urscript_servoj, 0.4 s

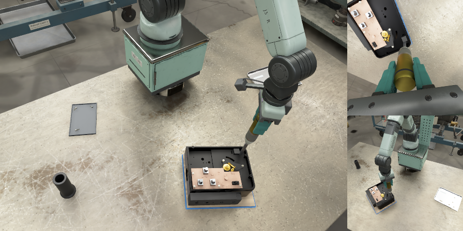R joints -5 32 -4 103 6 46 -48, 480 -8 243, 0 4 -100, -71 70 3, 33. Camera 662 -489 829, -46 40 -80, 57 82 8
servoj([-0.0815, 0.5644, -0.0719, 1.7942, 0.1090, 0.7950, -0.8443])
rq_move(164)

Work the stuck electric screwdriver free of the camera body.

servoj([-0.0592, 0.5794, -0.0605, 1.7761, 0.1287, 0.8195, -0.8626])
rq_move(255)
